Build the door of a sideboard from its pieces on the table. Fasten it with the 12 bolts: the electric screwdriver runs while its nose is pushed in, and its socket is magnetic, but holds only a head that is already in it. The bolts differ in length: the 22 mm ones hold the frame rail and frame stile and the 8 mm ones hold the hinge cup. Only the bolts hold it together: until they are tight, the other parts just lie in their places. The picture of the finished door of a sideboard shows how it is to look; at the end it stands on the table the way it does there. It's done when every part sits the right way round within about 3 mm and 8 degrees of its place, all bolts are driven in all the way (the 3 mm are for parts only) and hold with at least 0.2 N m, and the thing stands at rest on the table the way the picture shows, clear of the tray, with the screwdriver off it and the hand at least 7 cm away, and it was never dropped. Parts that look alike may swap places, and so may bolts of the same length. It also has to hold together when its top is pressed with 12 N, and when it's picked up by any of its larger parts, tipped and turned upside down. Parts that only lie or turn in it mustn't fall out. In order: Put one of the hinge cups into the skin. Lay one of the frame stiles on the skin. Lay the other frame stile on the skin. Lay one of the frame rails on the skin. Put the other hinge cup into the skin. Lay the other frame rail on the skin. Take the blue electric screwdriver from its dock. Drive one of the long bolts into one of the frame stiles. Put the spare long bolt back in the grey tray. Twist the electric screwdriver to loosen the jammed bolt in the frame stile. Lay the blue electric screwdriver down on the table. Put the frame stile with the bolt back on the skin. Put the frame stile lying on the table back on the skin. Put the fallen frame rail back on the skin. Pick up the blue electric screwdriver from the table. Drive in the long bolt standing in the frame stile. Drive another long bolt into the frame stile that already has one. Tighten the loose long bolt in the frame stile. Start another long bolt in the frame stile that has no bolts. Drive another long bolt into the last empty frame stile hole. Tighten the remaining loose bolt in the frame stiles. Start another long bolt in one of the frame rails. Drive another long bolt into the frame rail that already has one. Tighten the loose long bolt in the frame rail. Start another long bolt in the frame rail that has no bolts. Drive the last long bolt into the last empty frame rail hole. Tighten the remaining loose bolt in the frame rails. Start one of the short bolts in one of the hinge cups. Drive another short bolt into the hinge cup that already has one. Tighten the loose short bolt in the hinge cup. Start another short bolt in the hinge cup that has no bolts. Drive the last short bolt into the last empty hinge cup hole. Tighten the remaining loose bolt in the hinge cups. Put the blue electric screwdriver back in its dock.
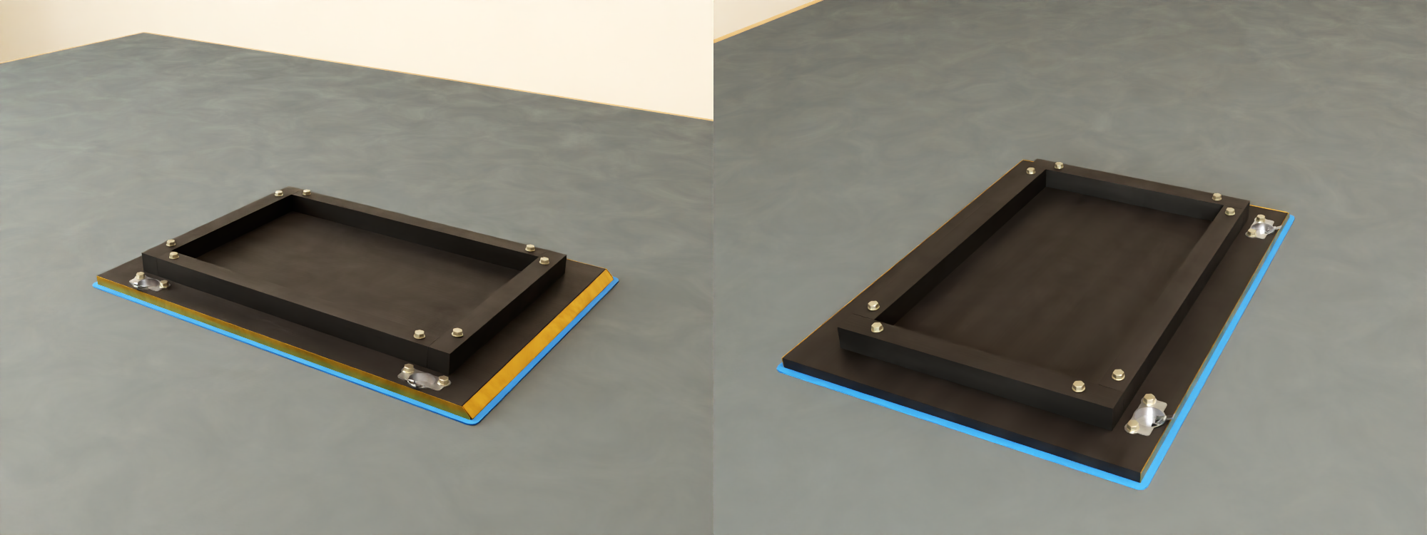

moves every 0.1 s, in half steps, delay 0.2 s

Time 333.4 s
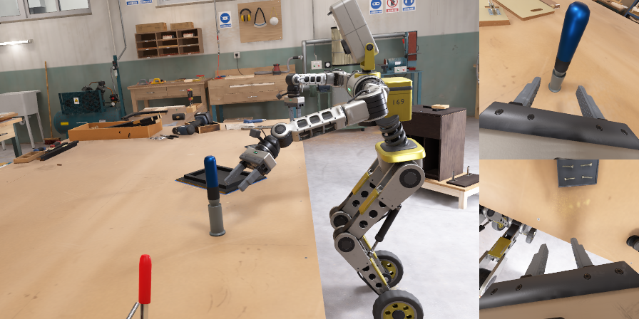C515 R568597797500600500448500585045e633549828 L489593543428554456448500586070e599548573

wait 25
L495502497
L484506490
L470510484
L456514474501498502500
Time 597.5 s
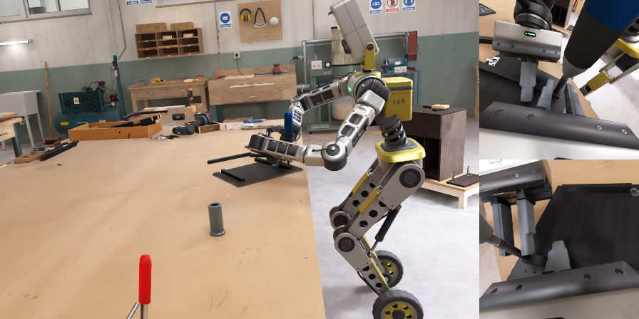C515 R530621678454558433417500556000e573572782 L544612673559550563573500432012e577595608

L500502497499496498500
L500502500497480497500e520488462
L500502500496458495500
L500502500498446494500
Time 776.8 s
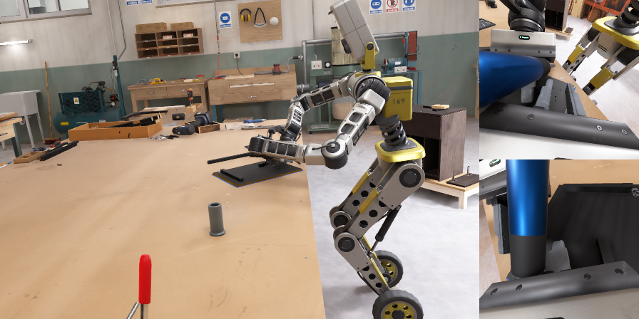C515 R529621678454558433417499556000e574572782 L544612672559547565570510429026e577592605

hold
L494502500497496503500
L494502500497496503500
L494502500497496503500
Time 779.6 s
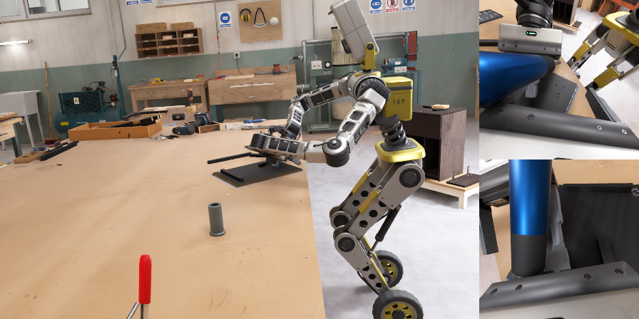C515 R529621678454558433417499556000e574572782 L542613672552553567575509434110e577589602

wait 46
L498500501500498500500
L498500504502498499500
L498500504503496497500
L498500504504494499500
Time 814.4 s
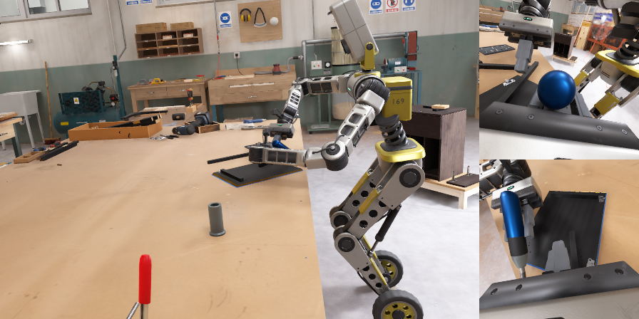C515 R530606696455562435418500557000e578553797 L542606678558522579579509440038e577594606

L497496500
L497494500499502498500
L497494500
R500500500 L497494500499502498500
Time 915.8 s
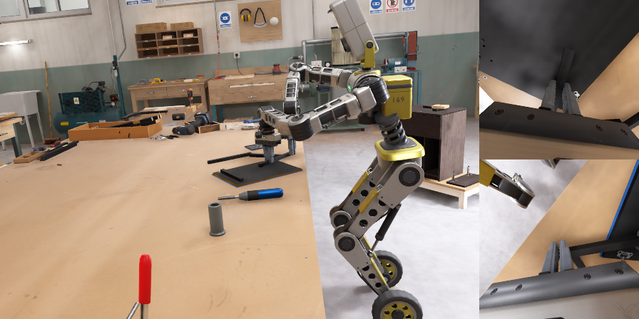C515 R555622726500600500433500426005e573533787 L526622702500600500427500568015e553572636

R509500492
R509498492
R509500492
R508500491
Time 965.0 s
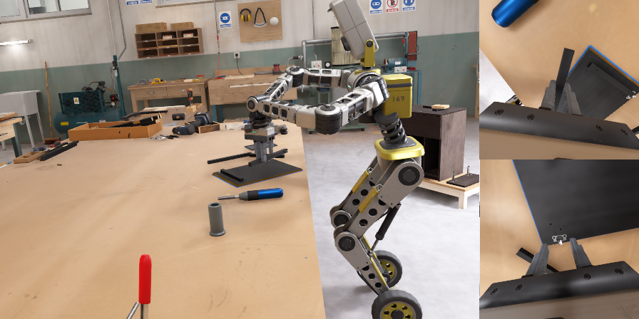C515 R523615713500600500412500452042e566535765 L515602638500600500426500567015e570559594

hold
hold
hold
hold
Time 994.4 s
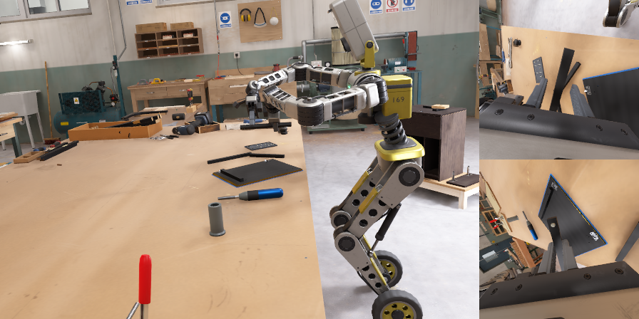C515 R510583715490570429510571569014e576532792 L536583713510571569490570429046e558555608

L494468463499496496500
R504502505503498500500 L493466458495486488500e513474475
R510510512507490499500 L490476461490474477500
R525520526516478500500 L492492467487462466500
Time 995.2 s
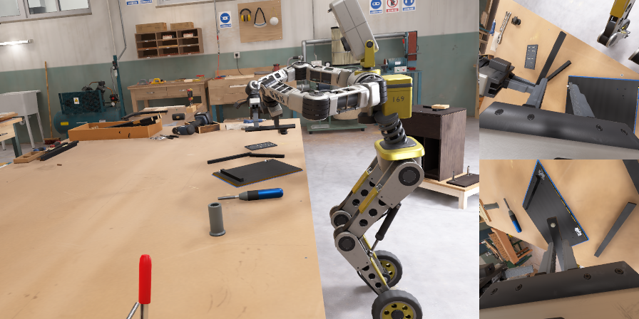C515 R516589723502580440495560580014e576532792 L534577700510576564533559426046e562549602

R562554581544438515500 L493514477480438456500e502476499
R561552582543440519500 L492514478482436458500
R557552581538442523500 L492514478482436458500
R552552572532446525500 L492514478482434460500
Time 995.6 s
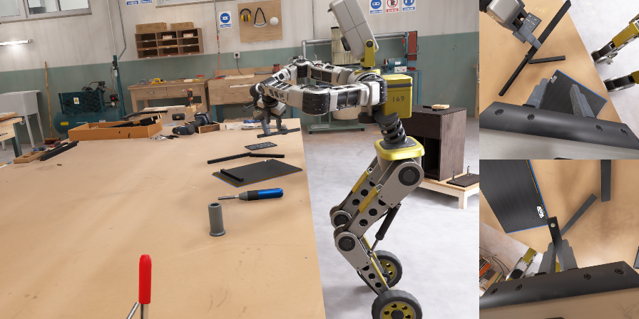C515 R530600740514595472455531584014e578528794 L532580695508582556578530445046e562545601

R541548560527454522500e530506535 L493514480480434462500
R530544543519466516500 L493514480481432463500e501480502
R517540525509480508500 L492514478481432466500
R508534512504492505500e501524510 L492512478482430468500
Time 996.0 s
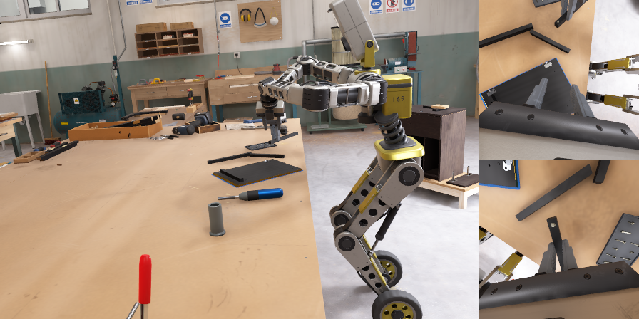C515 R539610753504600495426506567014e585526801 L531583691507587549598502482046e562542602

R503534503 L493514477482430468500
R501528502e495526504 L492514478482428470500
R502518499 L492514478482428473500
R502508499 L492512478483428475500
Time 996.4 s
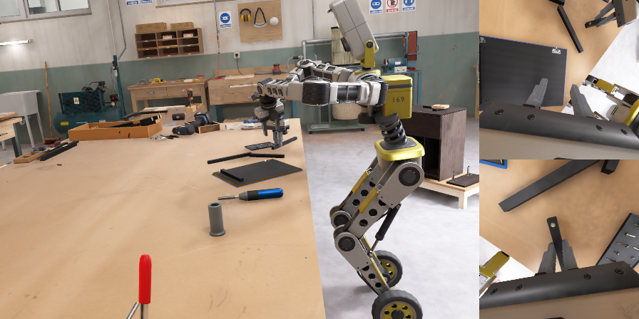C515 R541618756500600500420500560014e585531804 L529586686506592540589477539046e562538602

L492512478483428475500
L492514478483426478500
R500500500 L492514478483426480500
L493514477484424482500
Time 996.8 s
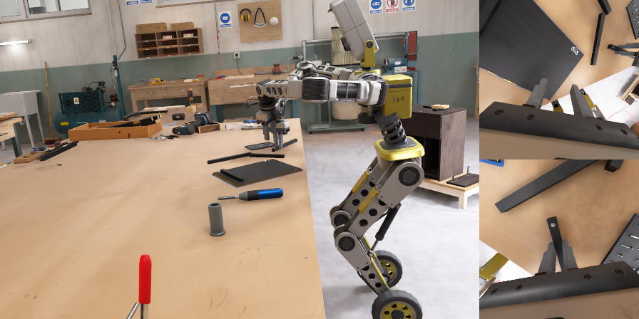C515 R541620756500600500420500560014e585533804 L527589681505595531551471581046e562535603

L493514477483424483500e501482507
L493512480484424485500
L493512480485424486500
L494512478485424489500
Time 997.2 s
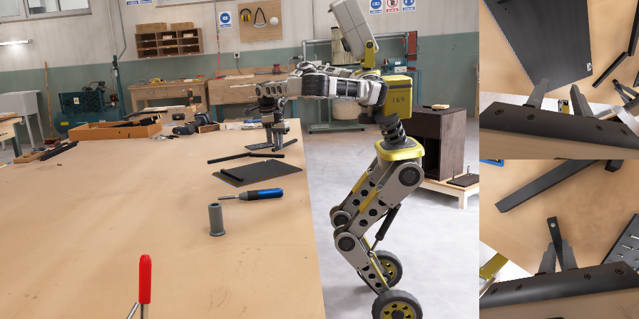C515 R541620756500600500420500560014e585533804 L526592676503598521496480598046e562532604

L493512477485424492500
L492514478486422493500
L492514478486422493500e498484510
L493512477486426496500
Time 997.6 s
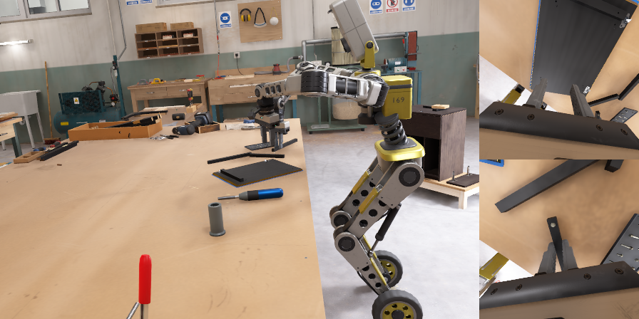C515 R541620756500600500420500560014e585533804 L524594672502599512449490586046e562530605

L493510480487432498500
L494510484490444498500
L495506491493462501500
R500500500 L498502494496480501500
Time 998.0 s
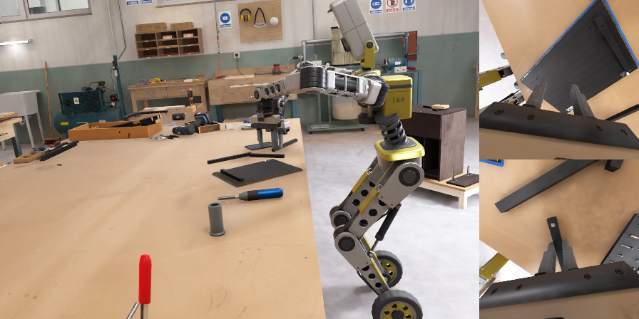C515 R541620756500600500420500560014e585533804 L523597667501600502409500543046e561527607

hold
L500500500500498500500
hold
hold
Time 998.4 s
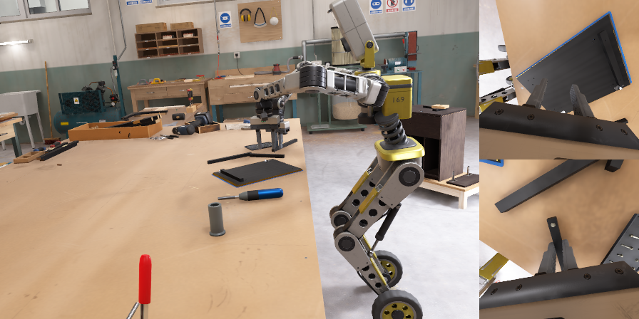C515 R541620756500600500420500560014e585533804 L522597666500600500405500530046e561527608

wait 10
R500502500
R500504500
R500504500
R500504500
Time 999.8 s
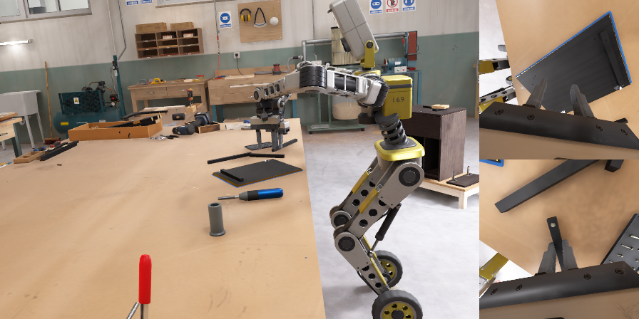C515 R541620756500600500420500560014e585533804 L522597666500600500405500530046e561527608

hold
R498504501
R498504501
R500506500
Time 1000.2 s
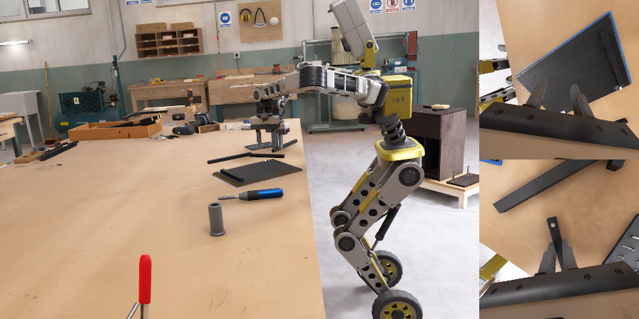C515 R541621756500600500420500560014e585534804 L522597666500600500405500530046e561527608

hold
R502504499
R502506499
R502508499
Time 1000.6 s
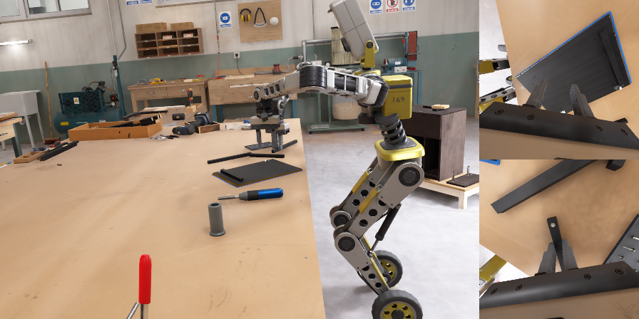C515 R541622756500600500420500560014e585534804 L522597666500600500405500530046e561527608

R502510499
R502510499
R500510497
hold
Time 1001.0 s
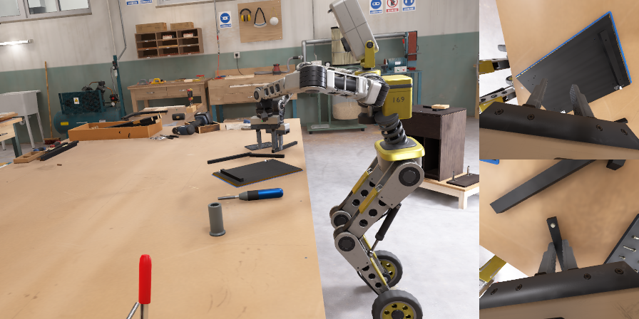C515 R541622757499600500420499560014e585534804 L522597666500600500405500530046e561527608

hold
hold
hold
hold
R499510498
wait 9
R499512498
hold
hold
R500514500
hold
R500516500
R500518500
R502520499
R502522499
hold
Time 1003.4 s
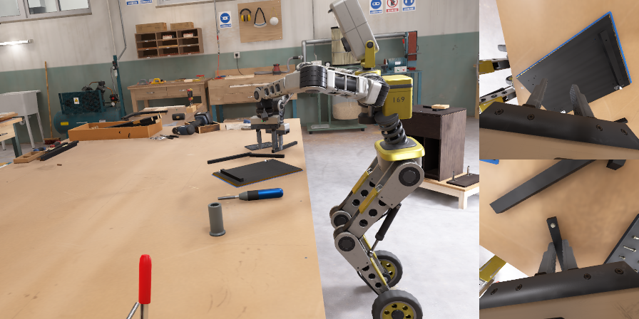C515 R541622757500600500420500560014e585534804 L522597666500600500405500530046e561527608

R502524499
hold
hold
hold
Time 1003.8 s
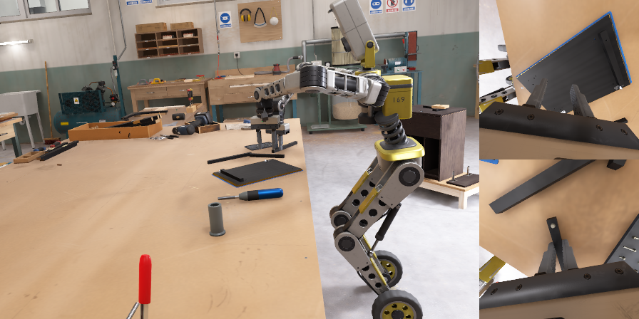C515 R541623756499600500420499560014e584535804 L522597666500600500405500530046e561527608

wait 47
R503522500
R502524499
R502526499
hold
R500524500
R500524500
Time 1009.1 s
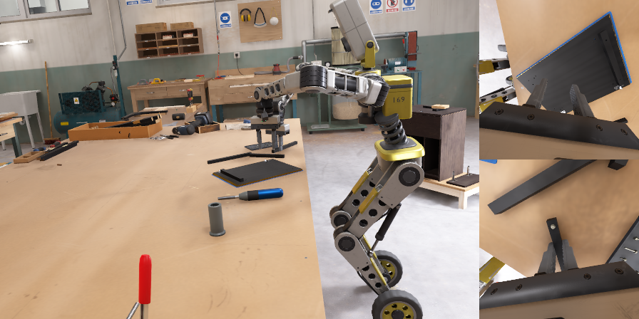C515 R541623756499600500420499560014e584535803 L522597666500600500405500530046e561527608

R502524499
hold
hold
R503522500
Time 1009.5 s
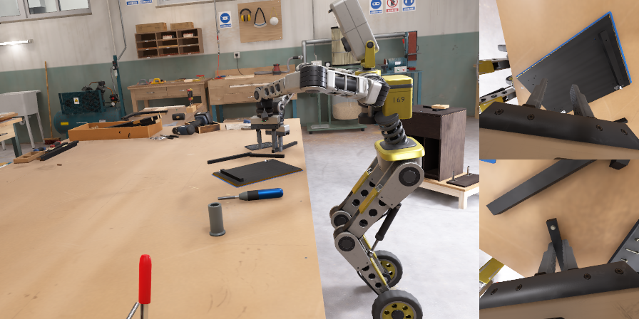C515 R541624756499600500420499560014e584535803 L523597666500600500405500530046e561527608

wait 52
R503520500
R503518500
R503514500
R503510500
R503506500
R503502500
R503500500
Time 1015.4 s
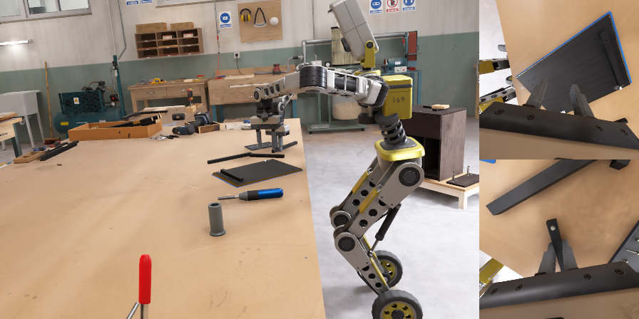C515 R541624756499600500420499560014e584535803 L522597666500600500405500530046e561527608

hold
hold
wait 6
R500500500500500500514
R500500500500500500510
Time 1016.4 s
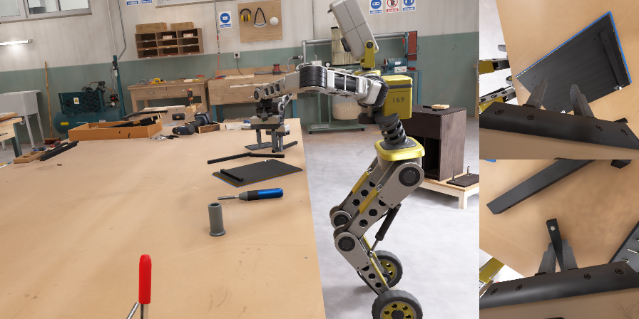C515 R541624756500600500420500560014e584535804 L522597666500600500405500530046e561527608

hold
hold
R500498500
hold
R500496500
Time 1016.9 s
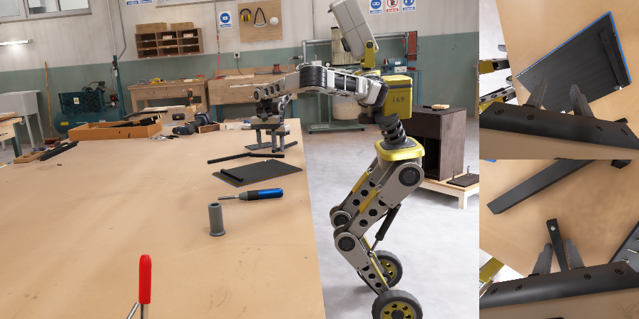C515 R541624756500600500420500560028e584535804 L522597666500600500405500530046e561527608

R498494501
R498492501
R500494500
R500496500
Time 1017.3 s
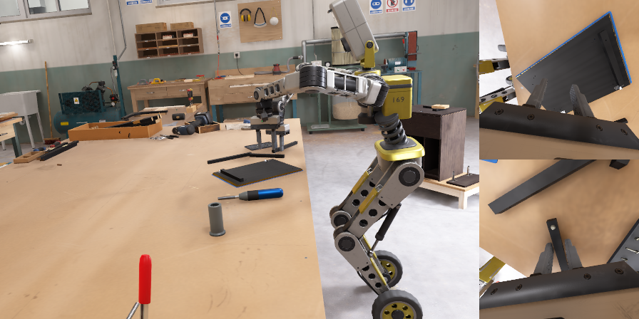C515 R541623756500600500420500560024e584535804 L522597666500600500405500530046e561527608

hold
hold
hold
hold
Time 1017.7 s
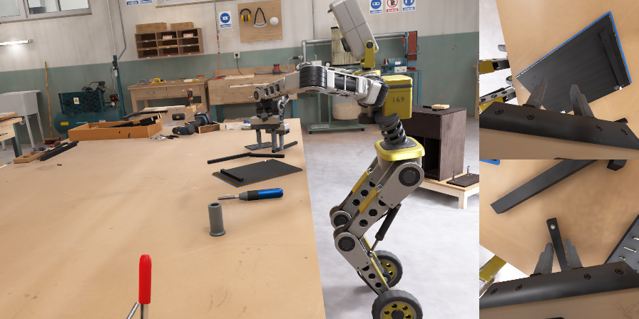C515 R541622756500600500420500560024e585535804 L522597666500600500405500530046e561527608

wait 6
R500500500500500500476
hold
hold
hold
hold
hold
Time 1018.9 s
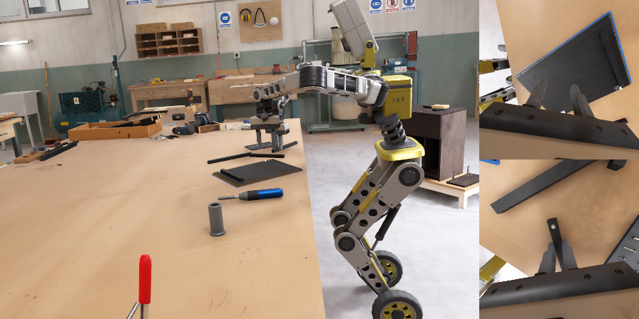C515 R541622756500600500420500560014e585535804 L522597666500600500405500530046e561527608

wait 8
R500496500 L498500504503504503500
R500488500 L492498509504510510500
R500474500 L486494520510520521500
R500458500 L478490532516534534500
R499446496499502498500 L473490542524544543500
R498440491498504494500e506472498 L469488550531550548500
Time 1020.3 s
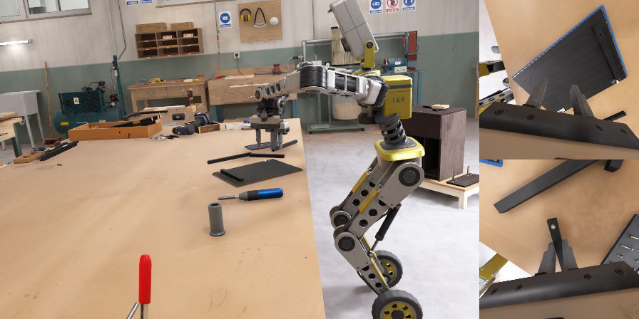C515 R541621756500600500420500560014e585533804 L521597668495600502406495535046e562527607

R494446484490512485500 L471486555536552545500
R485454473479520476500 L472482556542554543500
R477466462469528471500 L476482555544552539500
R472474453464532468500 L481482551543548531500
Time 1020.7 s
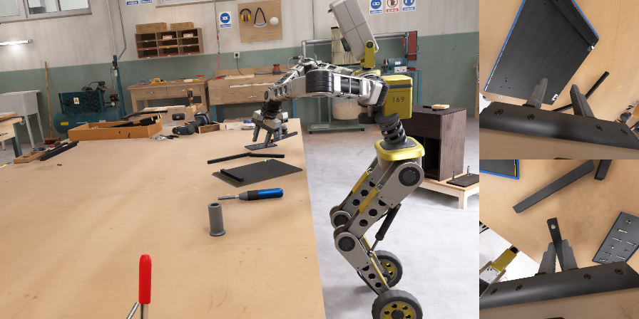C515 R540608755504600496423506563014e587529804 L515594679467589531434455560046e565531599

R471478451461534467500 L484482548544544526500
R469478452461532470500 L484482546544542520500e502588493
R469478455462530475500e481534484 L484484540543540516500
R468476454458532476500 L487482540544542515500e496614522
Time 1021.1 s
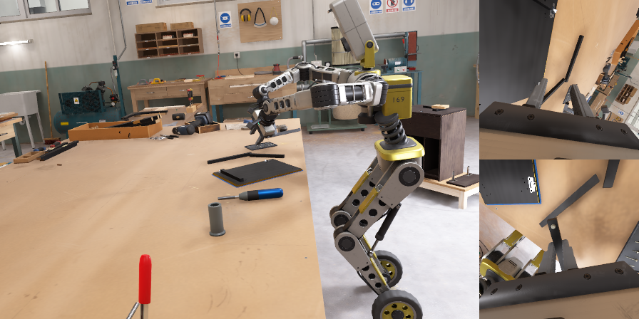C515 R535601745523592469444539573014e582534800 L511591690467565568470424558046e568542594

R462470451452536478500 L488478545550544512500
R461474446449538478500 L491486545553546507500
R456468443445540482500 L490480543554546504500
R452466444440540486500 L493480535547540502500
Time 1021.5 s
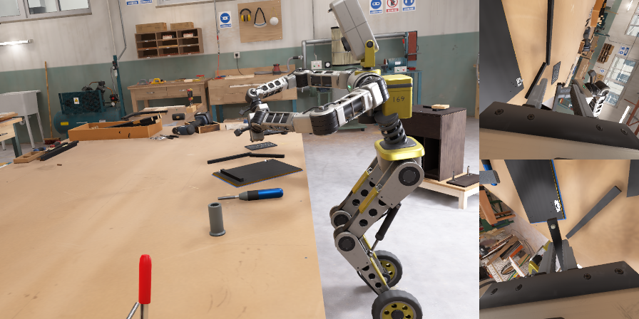C515 R529597737528576441467565568014e578542798 L508587698483540590491408539046e567564598

R449464447438542490500 L497486524534528500500
R448464450439540494500 L498492513520516499500
R452466457446538499500 L500496506
R460470466455532500500
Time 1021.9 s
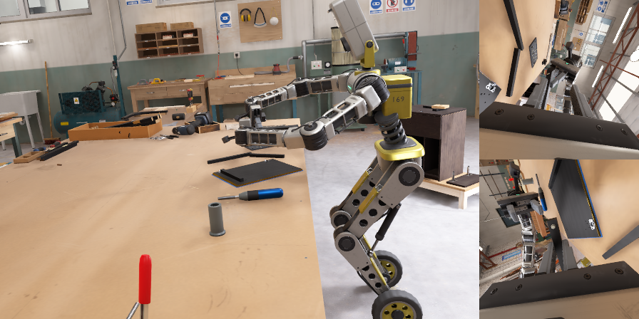C515 R518589723511536407496593536014e579555798 L506582707514503599500400503046e561577616

R473480478467522502500
R485488486481512503500
R495496494493506501500
R499498498
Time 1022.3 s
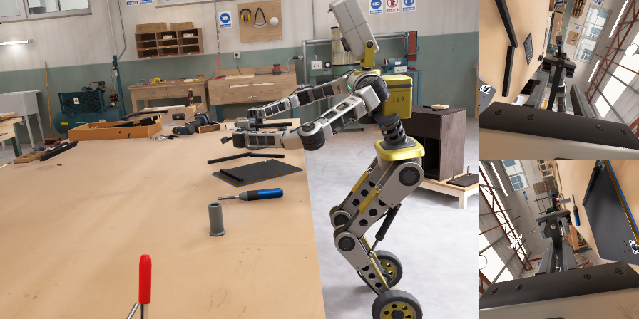C515 R510583716489503401501600503014e581567797 L506582707517499599500400499046e560578619

hold
hold
hold
hold
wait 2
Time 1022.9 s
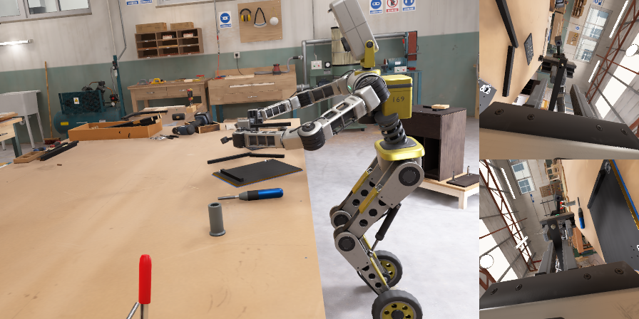C515 R509582715486500401500600500014e582568797 L506582707517500599500400500046e560578619

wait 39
L498500501500502500487
L497500505
L493500514
L488500523
L485500529
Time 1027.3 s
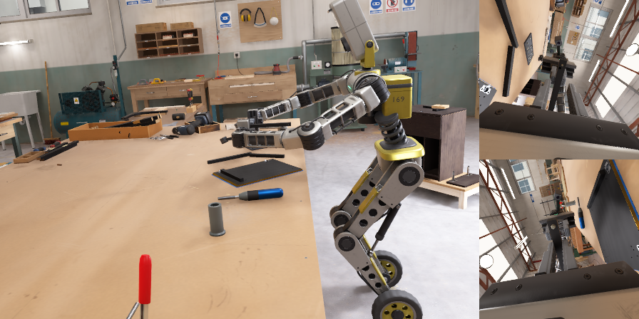C515 R509582715486500401500600500014e582568797 L505582708517500598499400500033e559577620

L486500530
L490500528
L495500525
L500502521
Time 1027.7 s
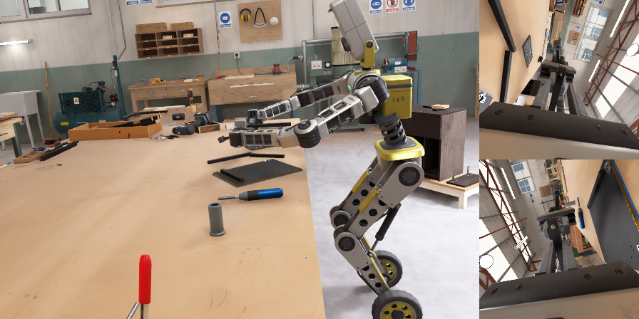C515 R509582715486500401500600500014e582568797 L503582713518500598499400500033e557576626

L502502514
L501500510
hold
hold
